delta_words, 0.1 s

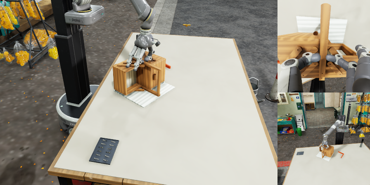R 30 664 1338, -4 100 -4, -69 -6 -72, 14, tips 0 -21 158, 30 105 171, 0 16 160, -30 105 171. Base. Camera 855, 0 55 84, 100 0 0

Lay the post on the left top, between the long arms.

R right 0 close 3t500500499i500500500m500498500r500500500 B500500500
